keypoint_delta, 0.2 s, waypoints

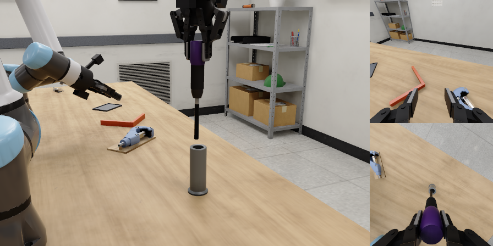R 27 71 785, 0 100 1, 79 1 -61, 34. L -249 258 1202, 62 53 57, 68 0 -74, 50. Camera 1163, 0 29 96, 100 0 0

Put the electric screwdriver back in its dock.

R501528498529500477475500519 L500500500
